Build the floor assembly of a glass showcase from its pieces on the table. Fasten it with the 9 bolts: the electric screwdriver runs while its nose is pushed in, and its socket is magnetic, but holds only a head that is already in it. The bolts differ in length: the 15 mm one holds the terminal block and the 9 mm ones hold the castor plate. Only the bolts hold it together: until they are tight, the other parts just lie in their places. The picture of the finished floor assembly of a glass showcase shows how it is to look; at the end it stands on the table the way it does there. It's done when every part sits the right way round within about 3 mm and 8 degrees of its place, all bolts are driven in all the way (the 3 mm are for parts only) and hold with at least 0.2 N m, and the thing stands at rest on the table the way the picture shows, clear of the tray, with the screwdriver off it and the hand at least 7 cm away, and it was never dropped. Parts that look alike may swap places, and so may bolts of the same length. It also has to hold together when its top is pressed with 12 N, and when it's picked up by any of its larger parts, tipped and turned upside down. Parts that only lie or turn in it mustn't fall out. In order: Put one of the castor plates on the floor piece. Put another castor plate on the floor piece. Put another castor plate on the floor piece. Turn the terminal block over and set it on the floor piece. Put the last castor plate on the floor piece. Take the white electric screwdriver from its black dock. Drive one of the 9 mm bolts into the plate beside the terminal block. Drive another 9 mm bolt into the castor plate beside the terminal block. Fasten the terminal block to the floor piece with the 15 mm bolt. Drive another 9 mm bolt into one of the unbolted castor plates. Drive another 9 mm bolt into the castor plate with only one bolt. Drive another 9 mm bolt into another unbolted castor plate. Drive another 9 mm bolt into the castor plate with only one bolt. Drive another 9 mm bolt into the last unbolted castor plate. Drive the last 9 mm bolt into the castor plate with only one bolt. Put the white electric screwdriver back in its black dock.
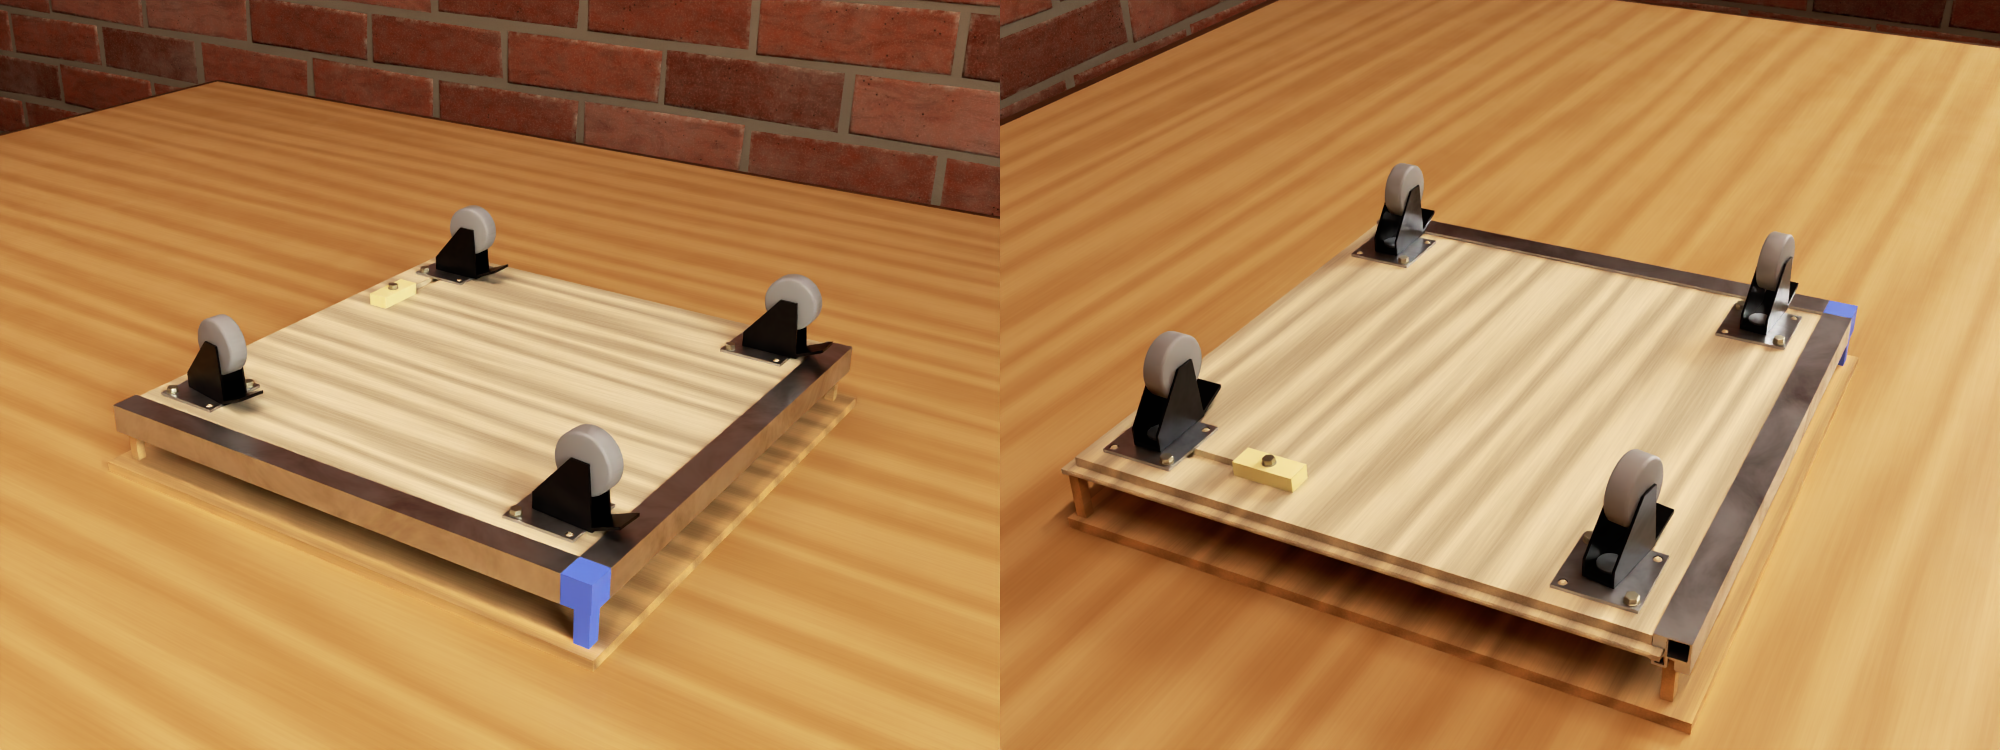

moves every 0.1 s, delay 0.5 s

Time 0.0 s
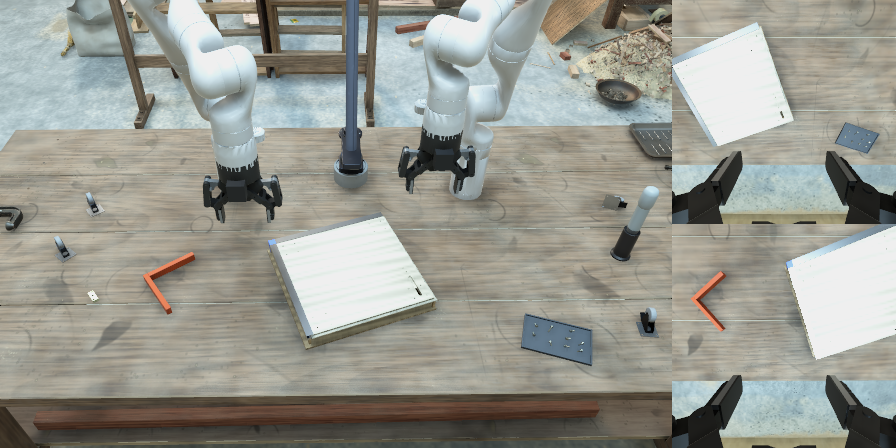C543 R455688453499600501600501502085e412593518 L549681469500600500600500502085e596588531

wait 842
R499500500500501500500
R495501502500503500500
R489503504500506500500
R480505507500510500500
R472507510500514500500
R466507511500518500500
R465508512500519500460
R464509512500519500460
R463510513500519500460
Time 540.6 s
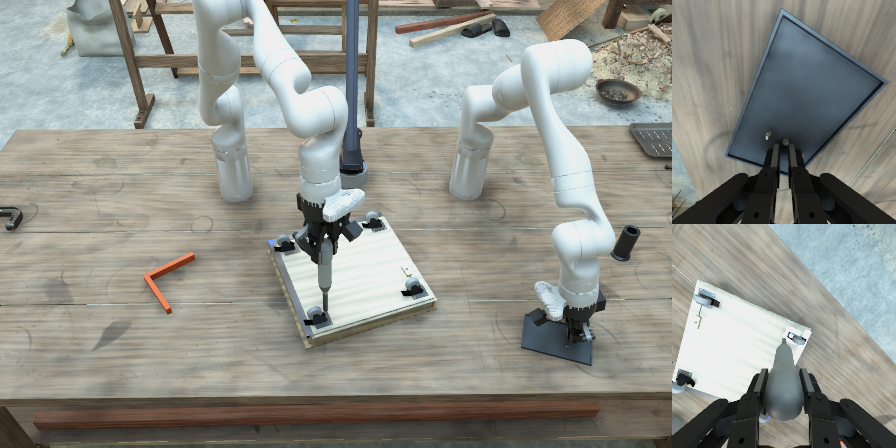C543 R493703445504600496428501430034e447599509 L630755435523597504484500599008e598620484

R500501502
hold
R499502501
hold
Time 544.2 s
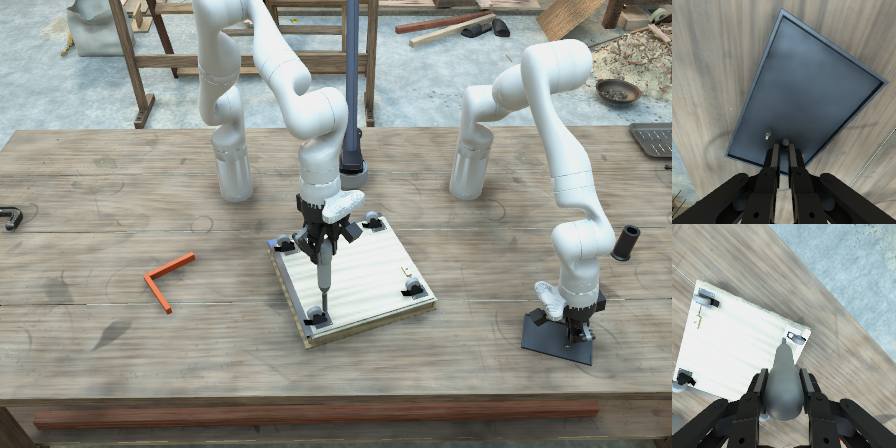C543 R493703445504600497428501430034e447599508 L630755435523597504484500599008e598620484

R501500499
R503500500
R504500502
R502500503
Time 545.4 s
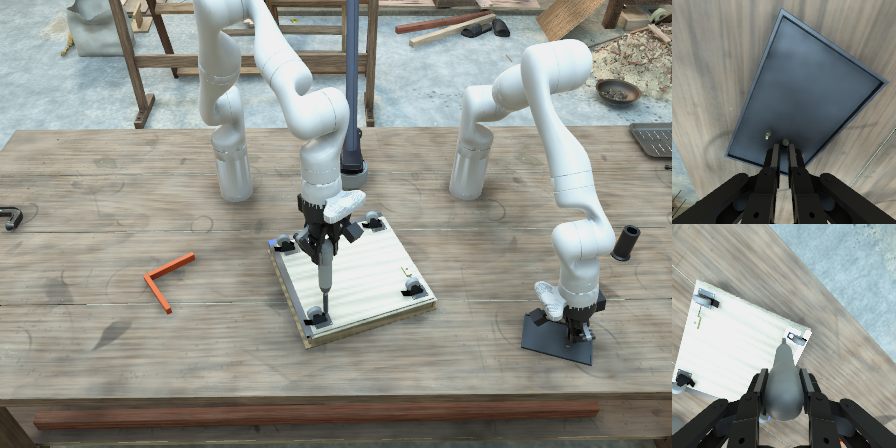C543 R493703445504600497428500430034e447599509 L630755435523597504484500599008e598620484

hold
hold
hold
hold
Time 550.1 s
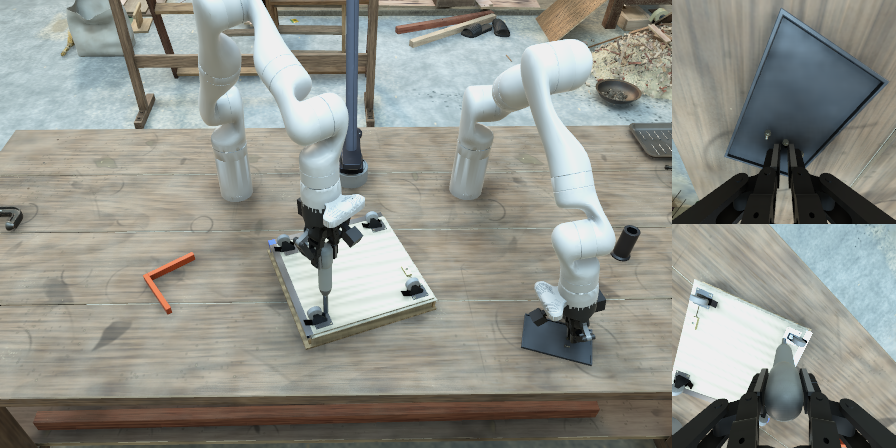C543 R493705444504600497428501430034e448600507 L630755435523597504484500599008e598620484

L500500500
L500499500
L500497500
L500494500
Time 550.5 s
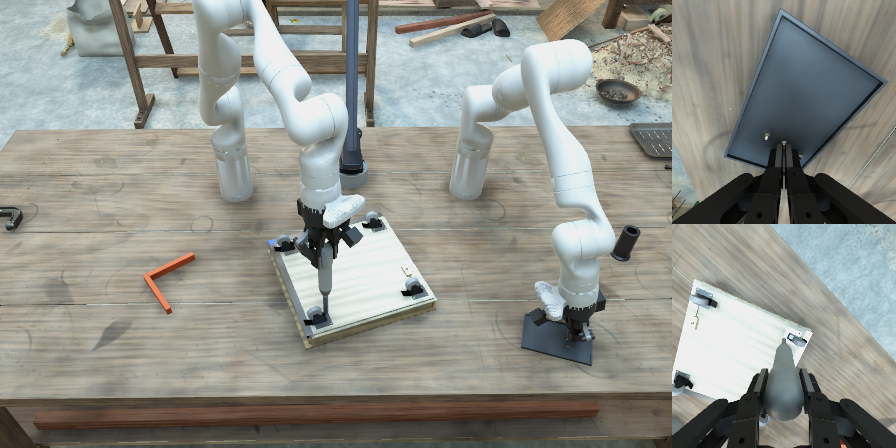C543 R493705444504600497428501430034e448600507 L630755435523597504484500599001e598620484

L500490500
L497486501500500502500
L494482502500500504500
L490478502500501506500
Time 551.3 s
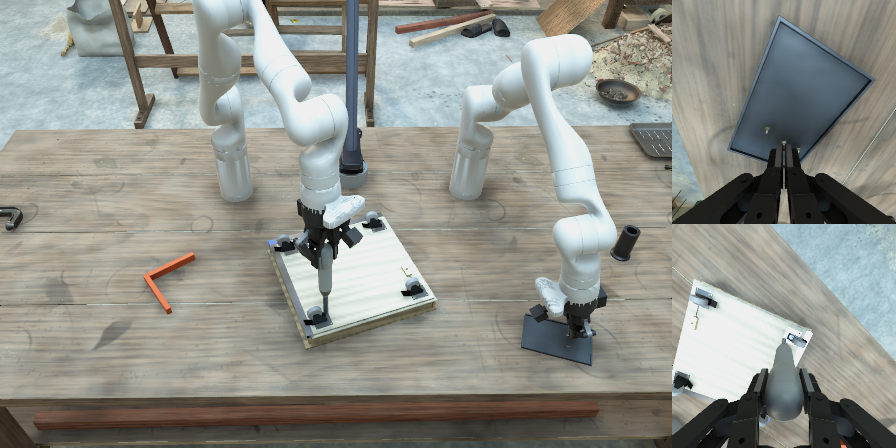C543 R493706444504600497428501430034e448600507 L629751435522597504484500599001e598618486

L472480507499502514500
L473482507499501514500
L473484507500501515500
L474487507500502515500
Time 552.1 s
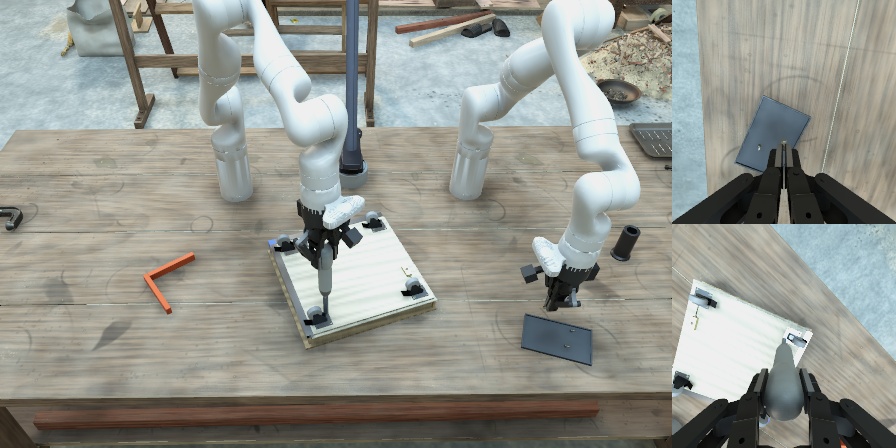C543 R493706444504600497428501430034e448600507 L612733440494600502488497599001e609606500

L474499508498501515500
L473502508498501515500
L474503507498501514500
L474506507499502514500
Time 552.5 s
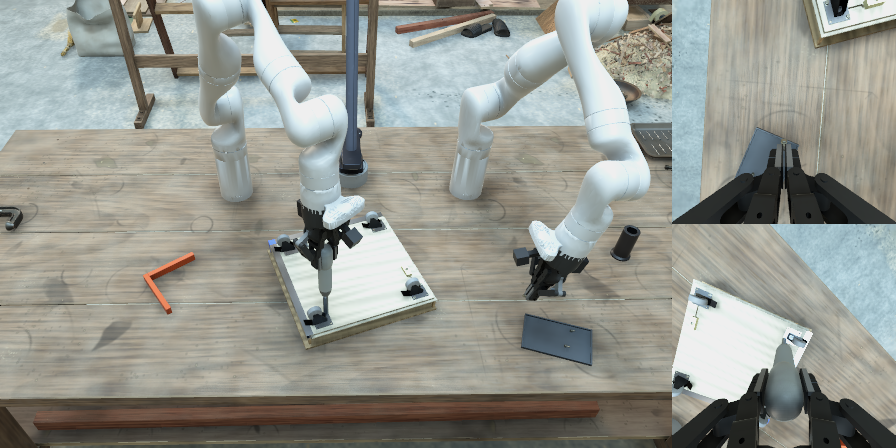C543 R493706444504600497428501430034e448600507 L601729443474597502491496599001e616605504

L474508507498501514500
L474512508498501515500
L474513507498501514500
L477513506498501513500
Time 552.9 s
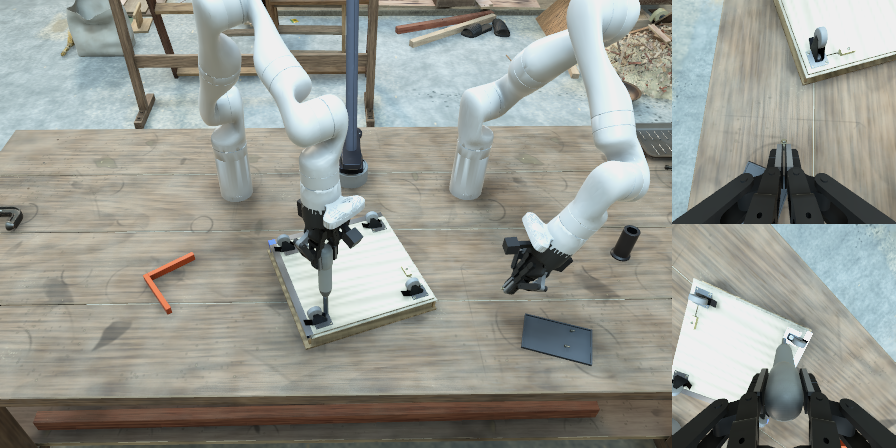C543 R493706444504600497429501430034e448600507 L590728446455589501494496600001e623606506

R499505500 L480512505498500511500
R500501500 L487509504499500508500
R500495500 L491506503499500505500
R499491500 L497503501
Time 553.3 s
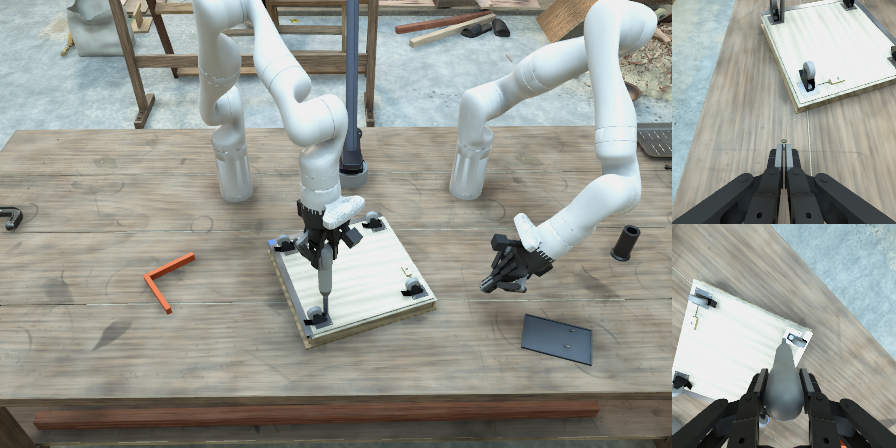C543 R493706444504600497429501430034e448600507 L579731449439579500497498600001e632611504

R499487501
R499480501
R501480503 L500500500
R500482503
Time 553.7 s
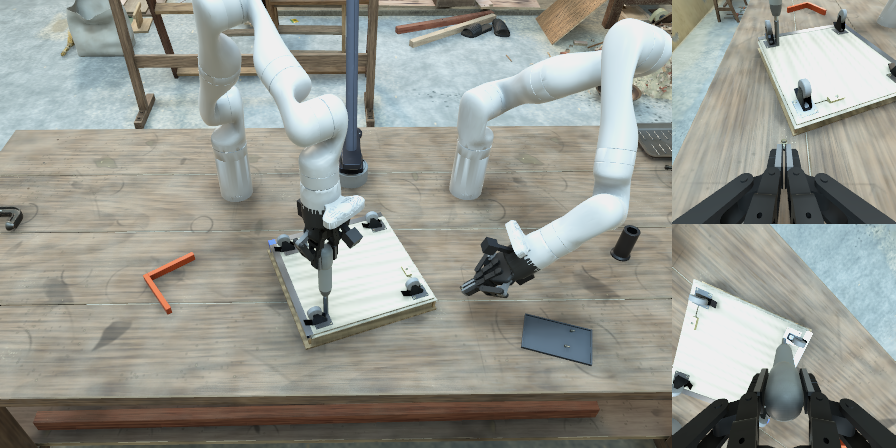C543 R493705444504600497428501430034e448600507 L571736452427568499498499600001e641620501

R500485502
R500491500
R500496500
hold
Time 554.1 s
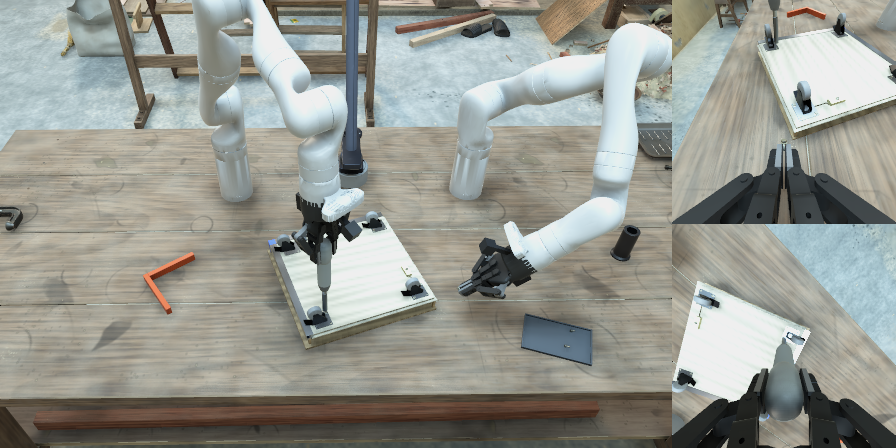C543 R493701444504600497428501430034e447599509 L570737452426567499498500600001e643621500

hold
hold
hold
hold
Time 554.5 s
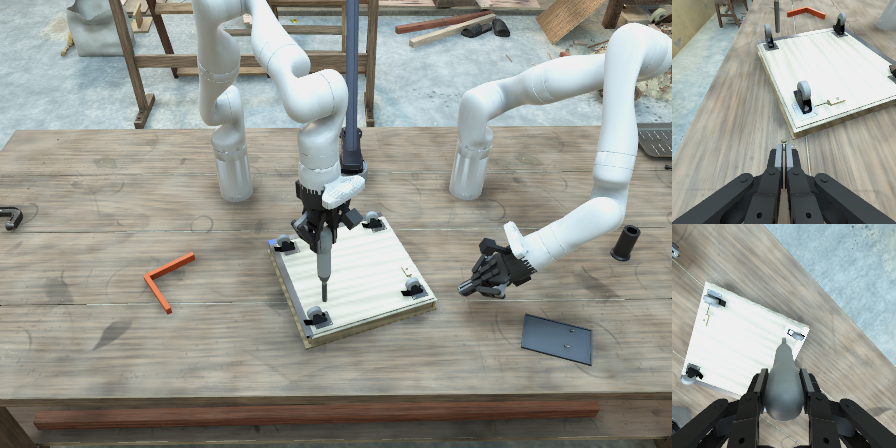C543 R493695445504600497428501430034e447598510 L570737452426567499498500600001e643621500

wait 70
R501498500
R506496500500499499500
R513492501500497498500
R525487503500494497500
R535483504500491496500
R542482505499489495500
R544484505499489494500
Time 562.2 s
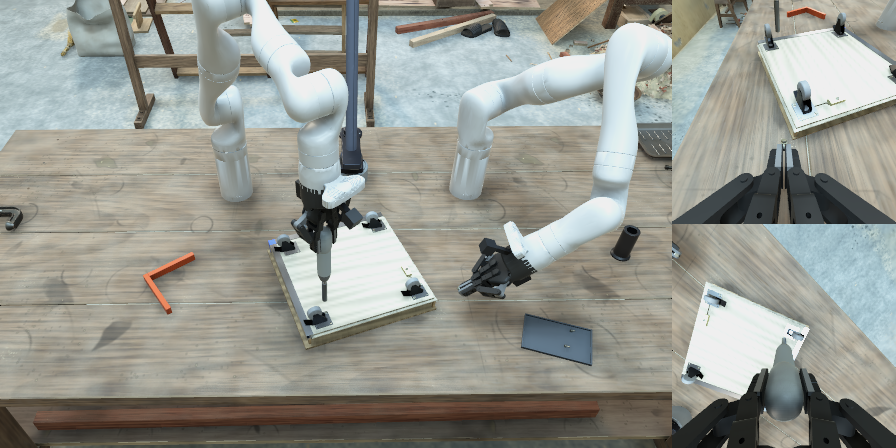C543 R493695445504600497428501430034e447598510 L570737452426567499498500600001e643621500

R546487504499489493500
R547491505499489493500
R546494505499489494500
R546496505498489494500
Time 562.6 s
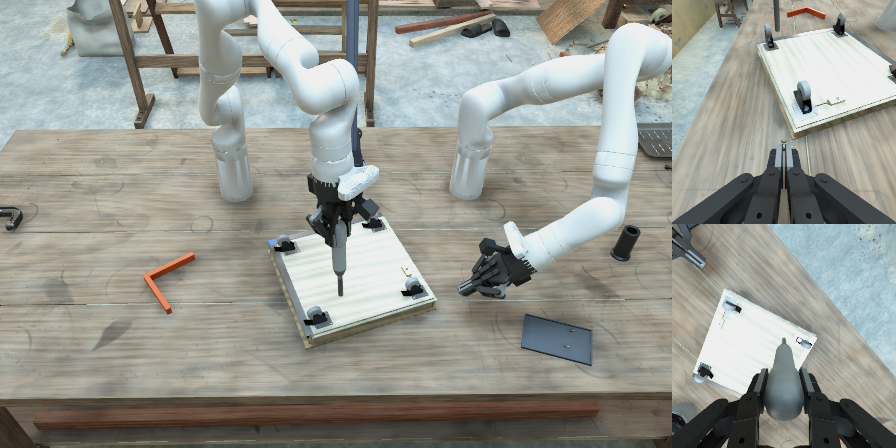C543 R503690446508600498434504425034e449599509 L570737452426567499498500600001e643621500

R546501505498489493500
R545504505498489493500
R540508505498490494500
R533510504498492495500
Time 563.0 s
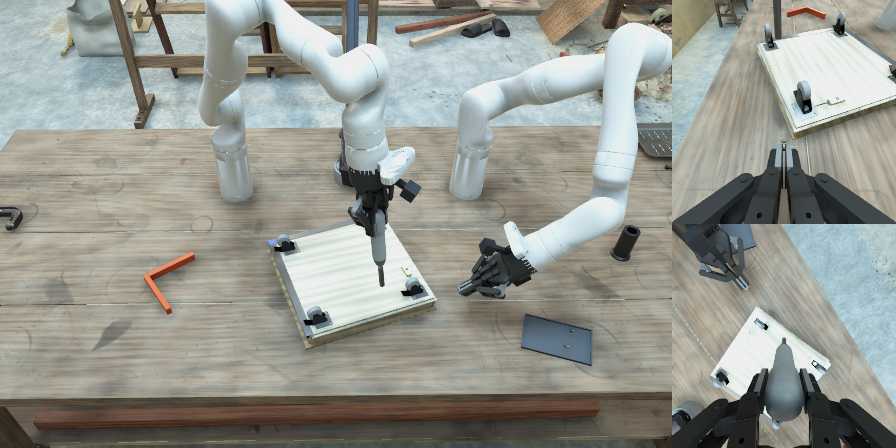C543 R521685448517599498448508415034e455602506 L570737452426567499498500600001e643621500

R523511503
R514511501499498498500
R507508500
R503504500500499499500
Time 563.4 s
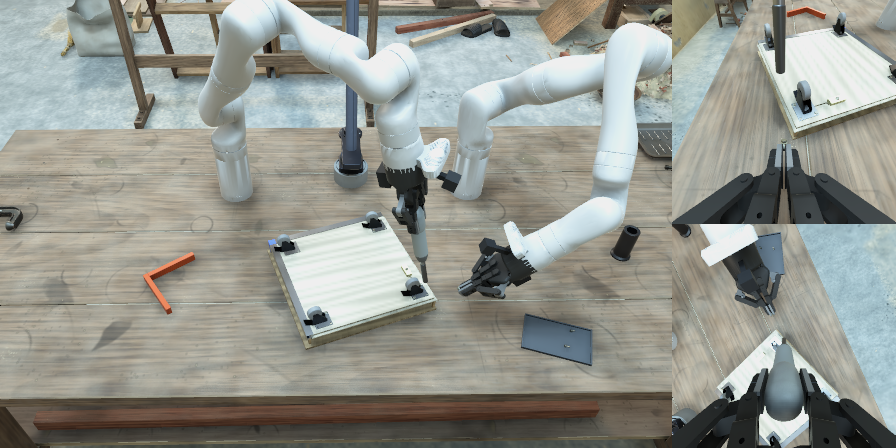C543 R541685450526597499463509408034e462608503 L570737452426567499498500600001e643621500

hold
hold
hold
hold
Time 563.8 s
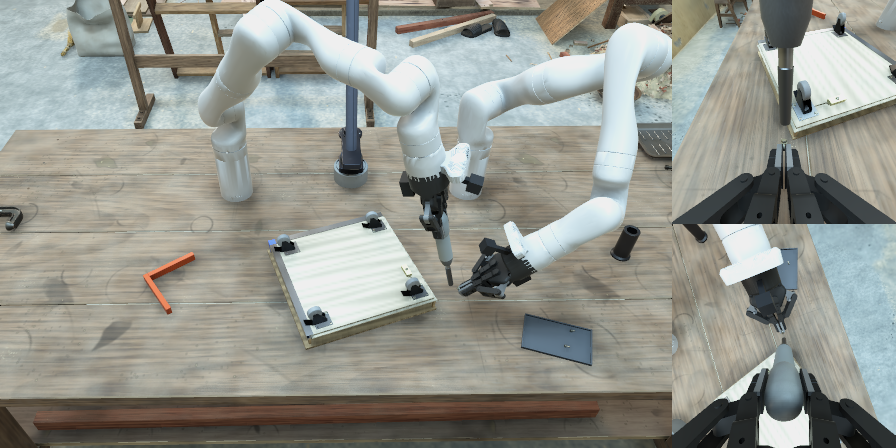C543 R551690451530595500471509405034e467611501 L570737452426567499498500600001e643621500

hold
hold
hold
hold
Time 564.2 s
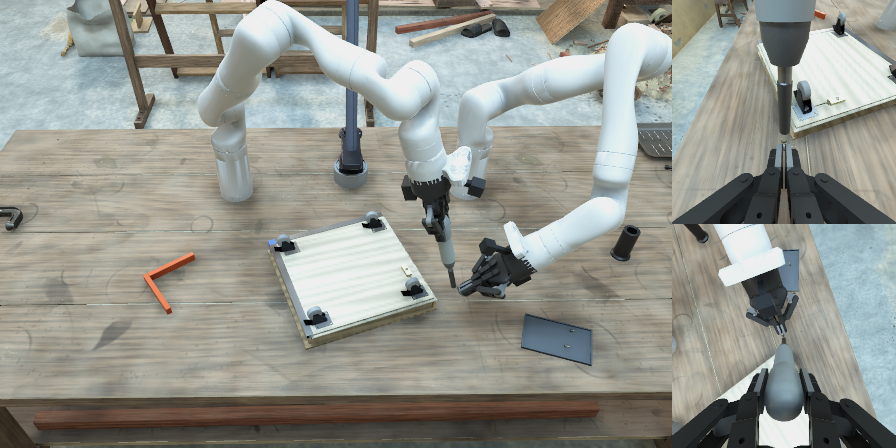C543 R552692451531595500472509405034e467612500 L570737452426567499498500600001e643621500

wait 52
R499496499
R499491499
R499485499500501499500
R499481500501503499500
R496484500502506498500
R494490500503509496500
R492498499504513495500
R490502499505515494500
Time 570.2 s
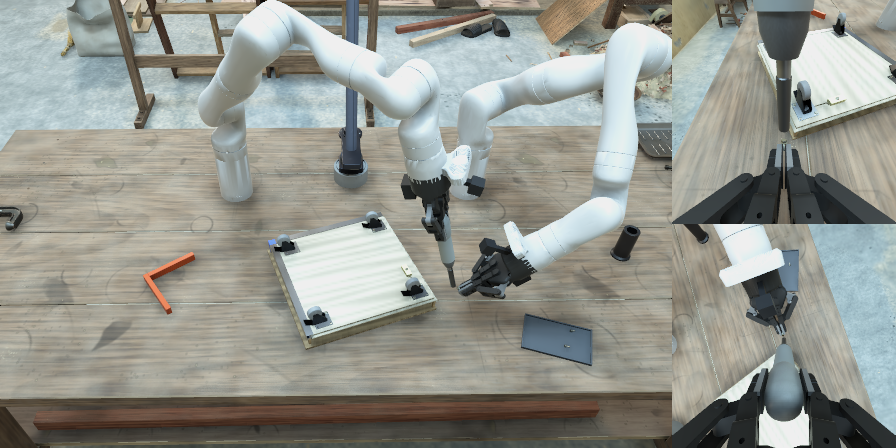C543 R552690451531595500471509405034e467612500 L570737452426567499498500600001e643621500

R489506500506516493500
R488508499507517493500
R489509500508517493500
R489510500508516493500
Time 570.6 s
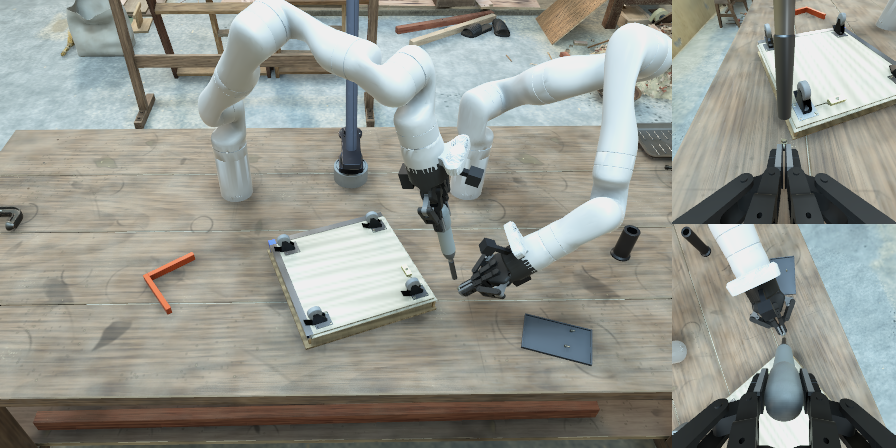C543 R551684451533594500464512407034e464609502 L570737452426567499498500600001e643621500

R489510500508516493500
R490511500508516494500
R490511500509516494500
R490513500509516493500
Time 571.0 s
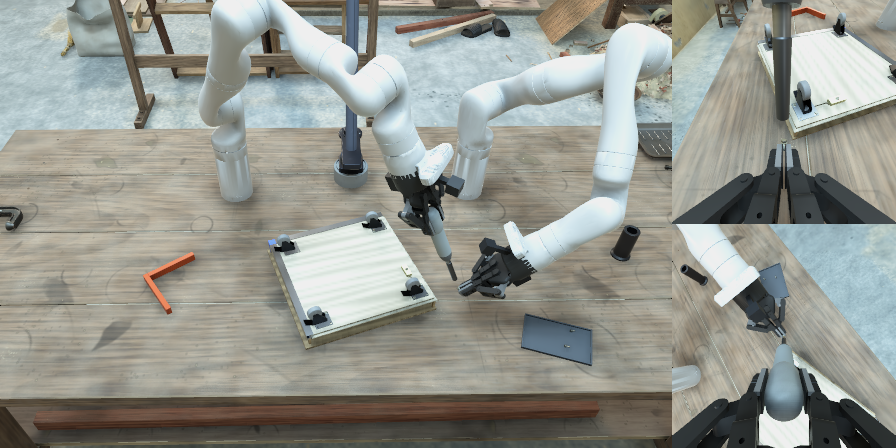C543 R547687451542591499446524420034e456604504 L570737452426567499498500600001e643621500

R489513499509515493500
R491512500509513494500
R493510500507510495500
R495507500505507497500
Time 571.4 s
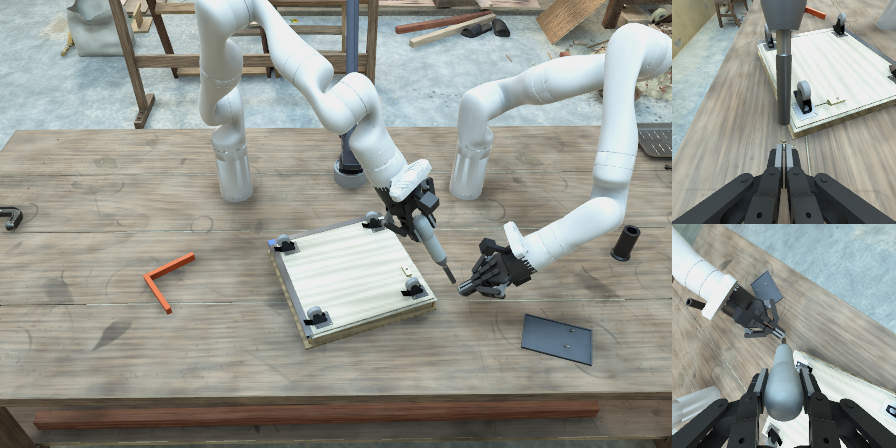C543 R543691450550586498432538438034e449601506 L570737452426567499498500600001e643621500

hold
R499499500501501499500
hold
hold
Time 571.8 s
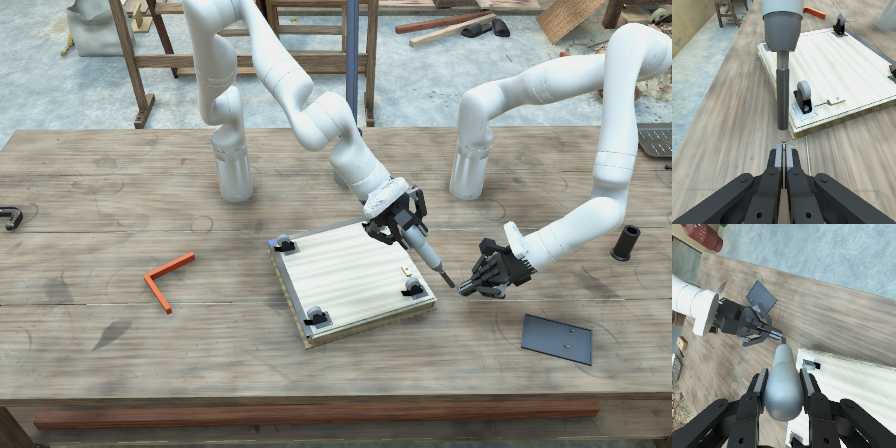C543 R539697450558582497425552460034e443600506 L570737452426567499498500600001e643621500

hold
hold
hold
hold
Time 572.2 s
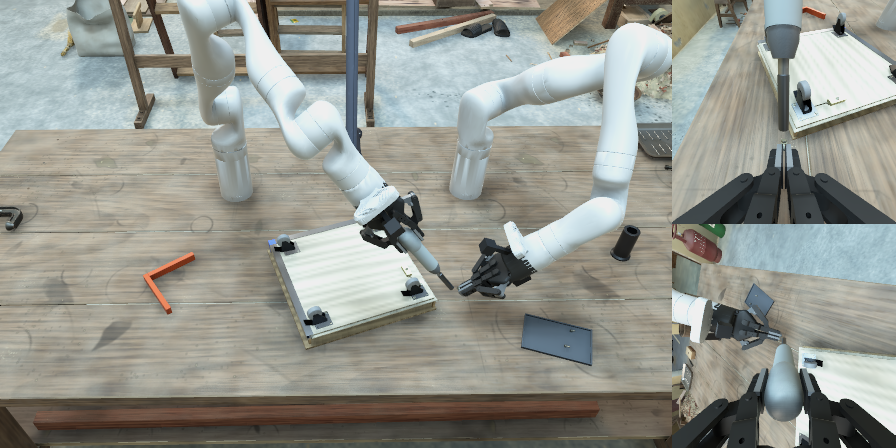C543 R537699450560580497424556467034e441600505 L570737452426567499498500600001e643621500

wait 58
R500500500500500499500
R497502500500500497500
R493506500501500494500
R488510500501501490500
R487511500502501488500e464511480
R488510499501500490500
R492507499501500493500
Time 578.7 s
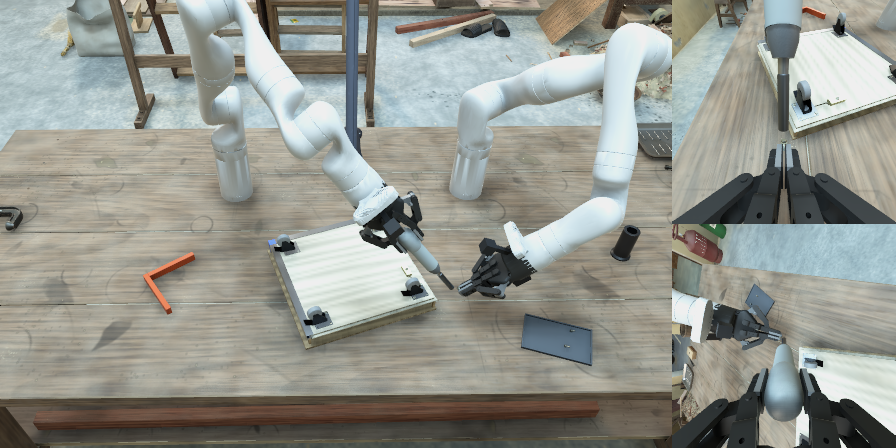C543 R537699450560580497424556467034e441600505 L570737452426567499498500600001e643621500

R497503501501500496500
hold
R500499500
hold
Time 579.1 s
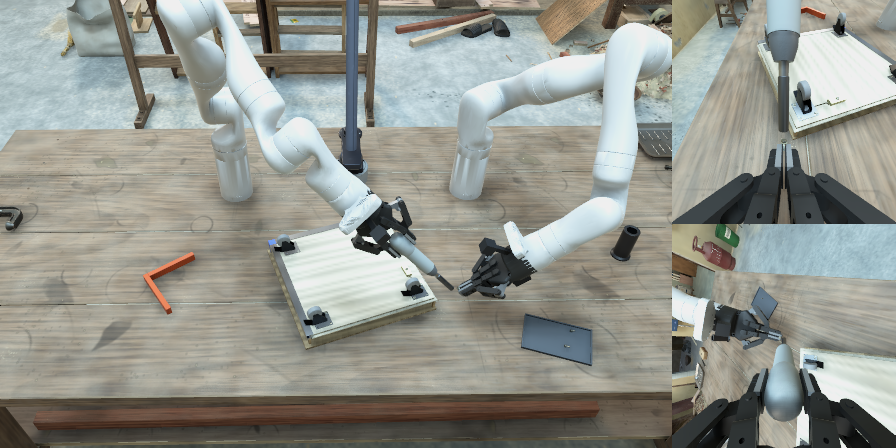C543 R534703450569572497431565468034e431602500 L570737452426567499498500600001e643621500

hold
hold
hold
hold
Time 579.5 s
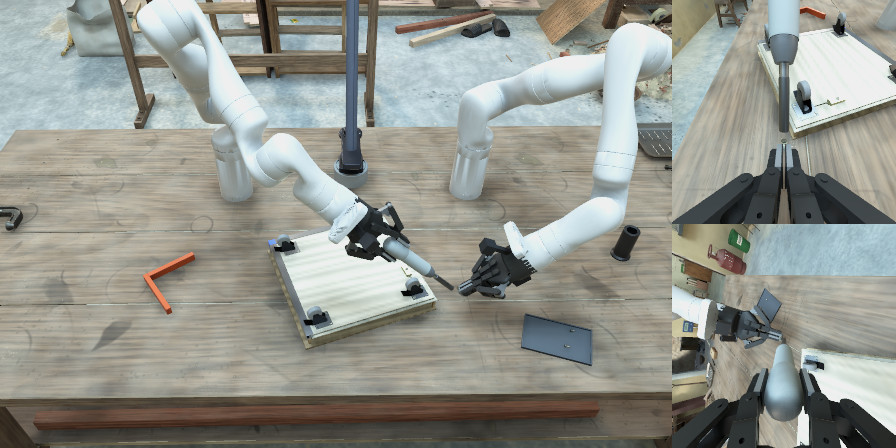C543 R532705450573568497435569469034e425605497 L570737452426567499498500600001e643621500

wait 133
R503498500
R505497500
R507496500
R505497500
R504498500
R503501500 L500499500
R501501501
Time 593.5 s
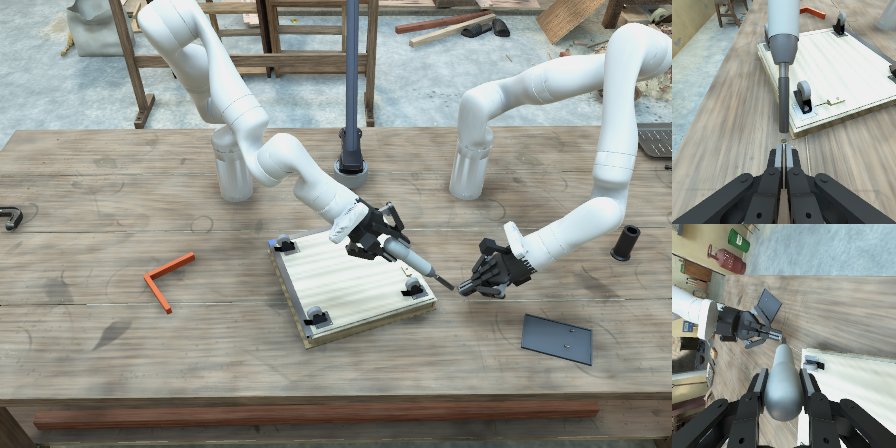C543 R532704450573568497435569469034e425605497 L570737452426567499498500600001e643621500

R500500502
R499499499
R500500497
R501499499
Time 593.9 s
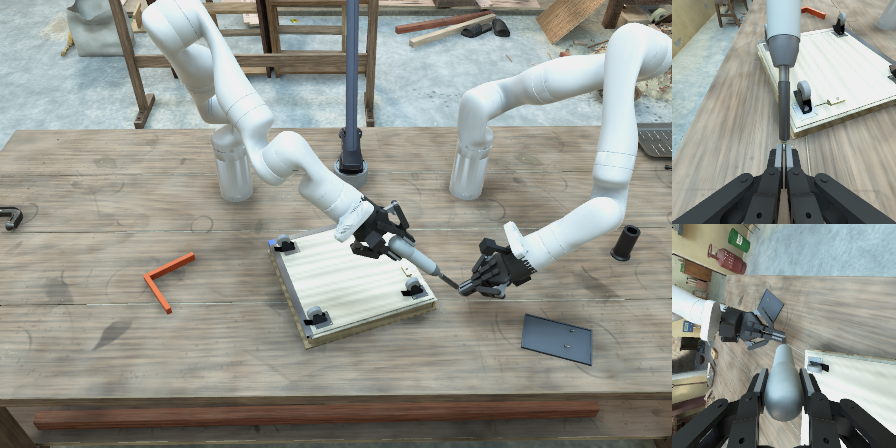C543 R534704450573568497435569469034e427605497 L570737452426567499498500600001e643621500

R501498502 L501500500
R501498502
R501500500
R500501500
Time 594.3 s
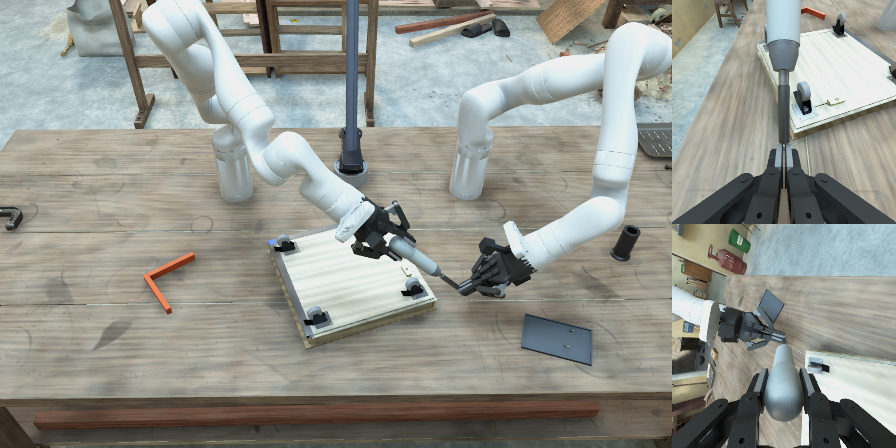C543 R535704450573568498435569469034e427605496 L570736452426567499498500600001e643621500

R499501500
hold
hold
hold
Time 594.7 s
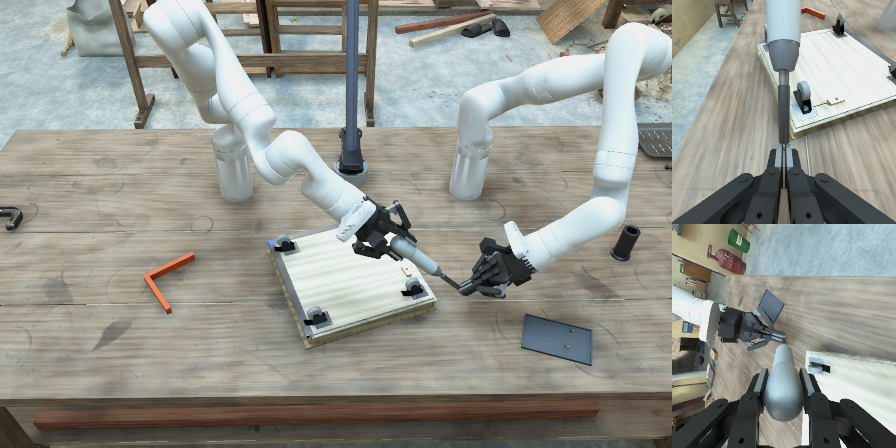C543 R535704450573568497434569469034e428605497 L570736452426567499498500600001e643621500

hold
hold
hold
hold
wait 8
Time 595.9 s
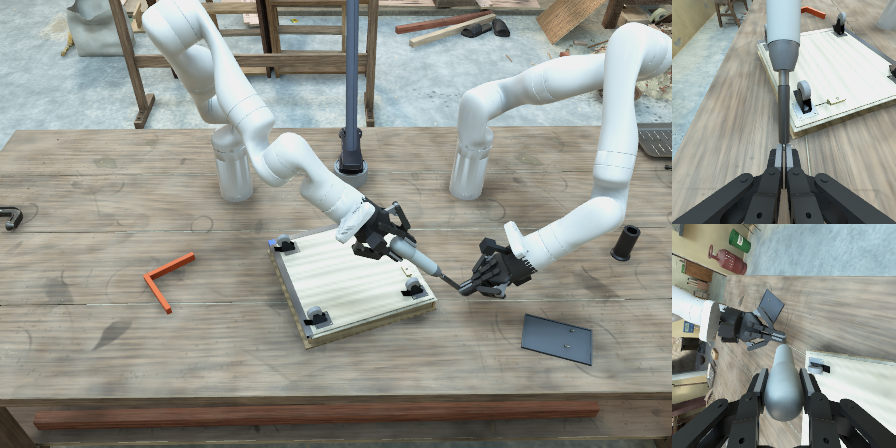C543 R535704450573568497435569469034e427605496 L570737452426567499498500600001e643621500

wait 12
L499500500500500500514
L499500500500500500506
hold
hold
L501500500
R499497499 L503499500
R497496499 L506497500
R493492498499500500500 L512494500500500499500
R489489497499499502500 L518491498500501498500
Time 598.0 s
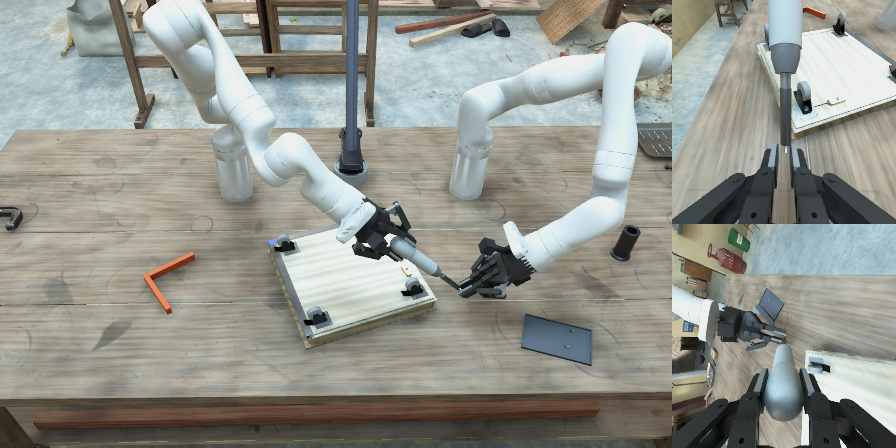C543 R535705451573568498435569469034e427605496 L570736452426567499498500600012e643621500

R482484495497498506500 L524490495500501494500
R477480492496496509500 L529492491500501490497
R473477490495494512500 L532495488499501486500
R470478488494493515500 L537500486499502484500e474485499
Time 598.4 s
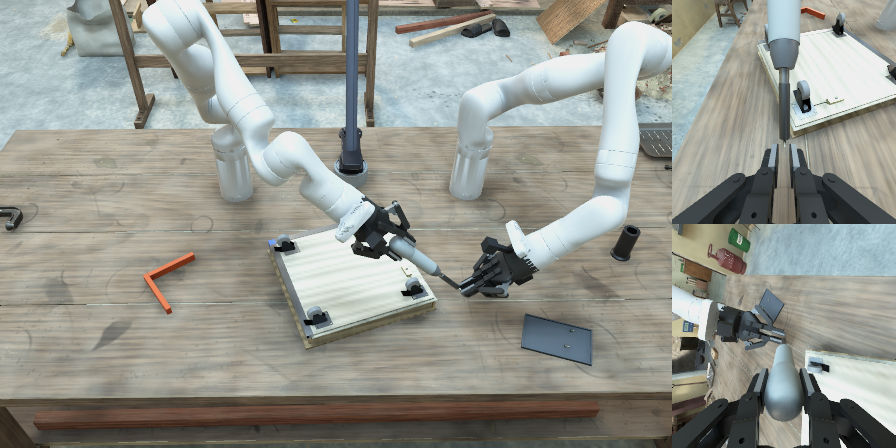C543 R534704450573568497435569469034e427605496 L571736452426567499498500600012e643621501

R469481486494493516500 L537502484499502482500
R469485486494493516500 L538505483500502481500
R469490486495492516500 L539507482500502480500
R471493486495491516500 L539510483500503480500
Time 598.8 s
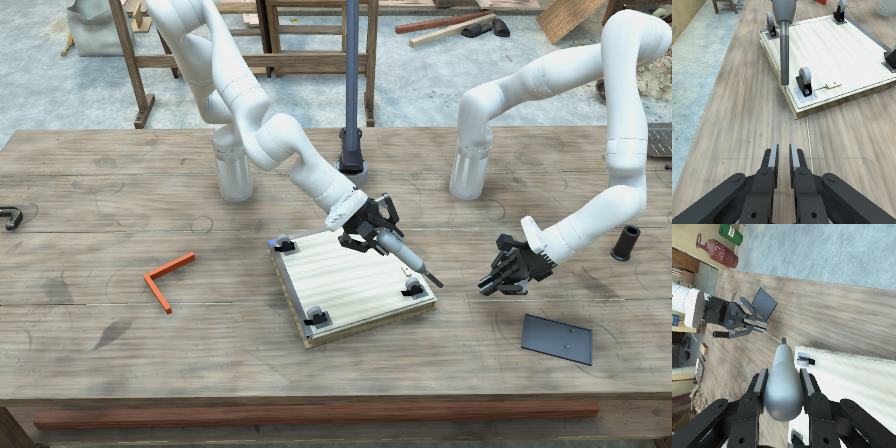C543 R526697448566575498430561463034e428600503 L582732449433575499499501600009e640616504

R471498486496491517500 L539513483499503480500
R472502487496491517500 L539516483499502481500
R472507486497491516500 L540519483500502481500
R474510487498491515500 L538520483500502481500
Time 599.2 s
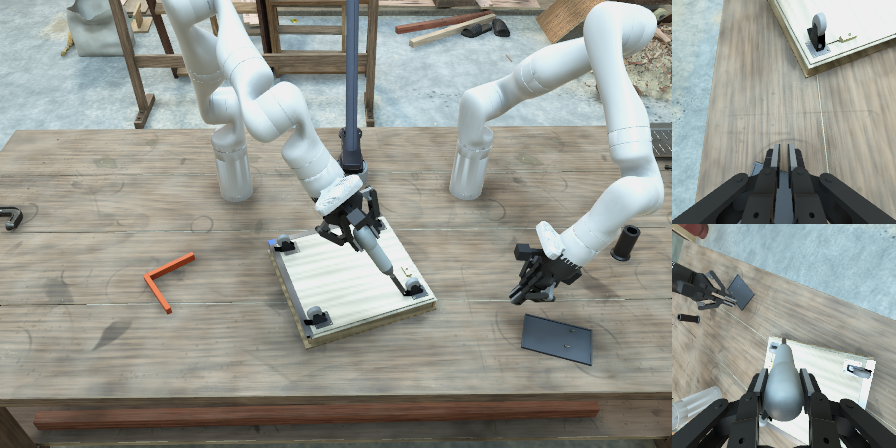C543 R513690443547588497422540451034e433597508 L598733443454589499502502600008e630611503

R477516489499492514500 L532522485500502483500
R482518492499493512500 L525520489500502487500
R487518495499495508500 L516515493500501491500
R492517499499497504500 L508512497500501495500
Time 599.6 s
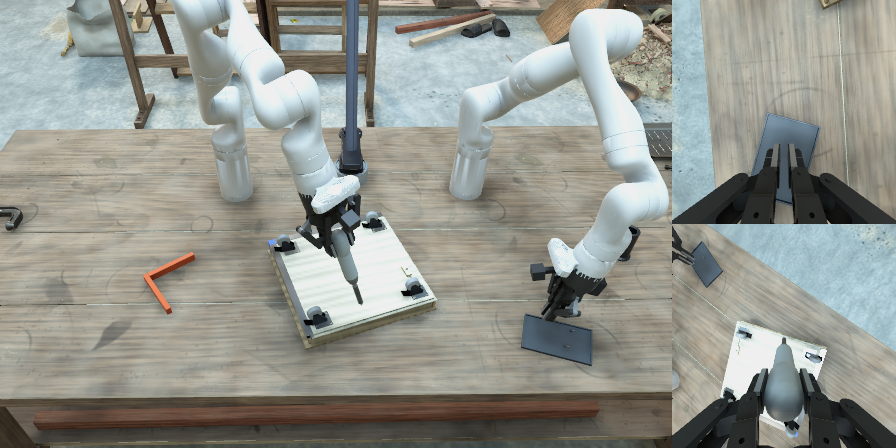C543 R500690438525597497422518440034e439599506 L615739436479598499506502600008e622612498

R496512501500499502500 L503508498
R499507502 L501505500
R499502501 L499501500500500499500
L499500500
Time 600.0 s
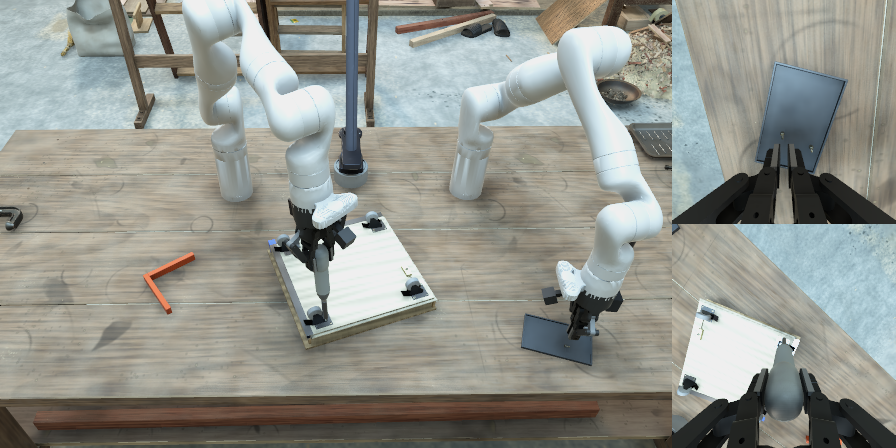C543 R491697434507600497427503431034e444603501 L627746430499600500508500600008e616616490

hold
hold
hold
hold
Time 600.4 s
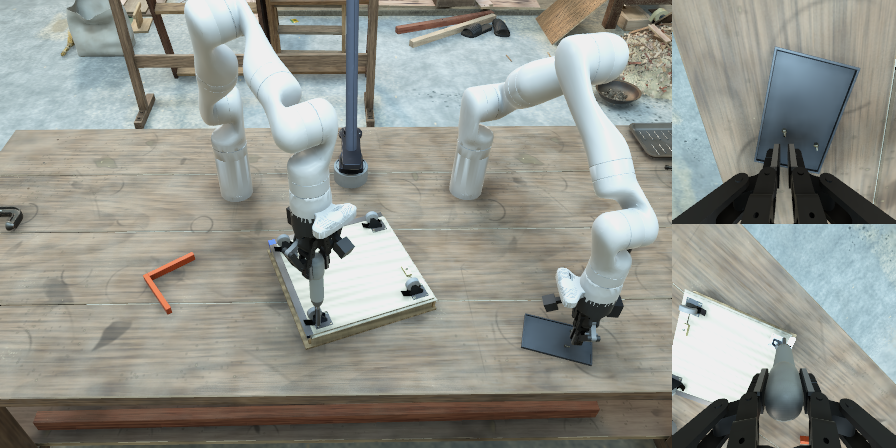C543 R489701434504600497428501430034e445604500 L629749429502600500509500600008e615618488

hold
hold
hold
hold
hold
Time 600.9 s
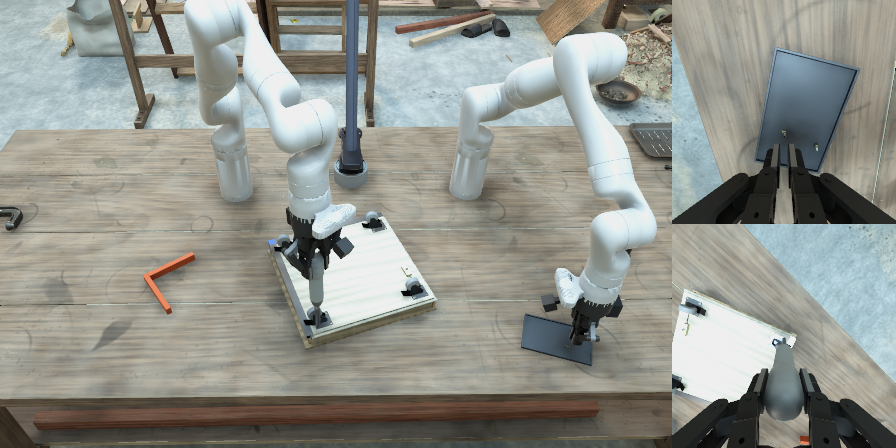C543 R489701434504600497428501430034e445604500 L628749429503600500509500600008e614618488

hold
hold
hold
hold
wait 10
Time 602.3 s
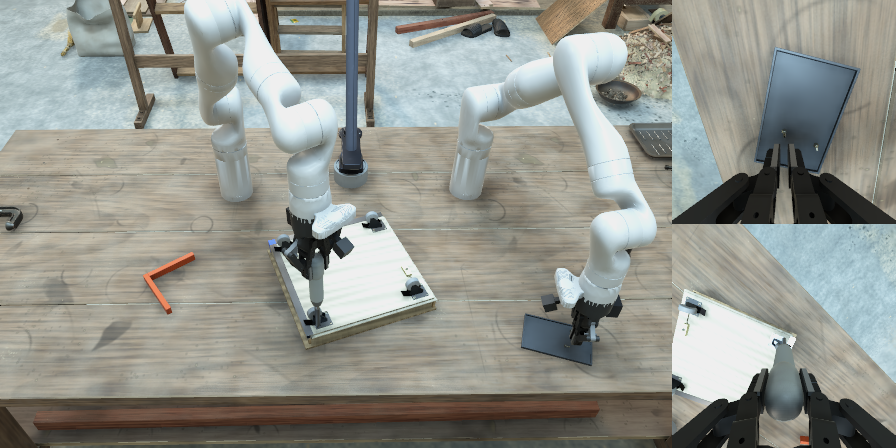C543 R489701434504600497428501430034e445604500 L628749429503600500509500600008e614618488

hold
hold
hold
hold
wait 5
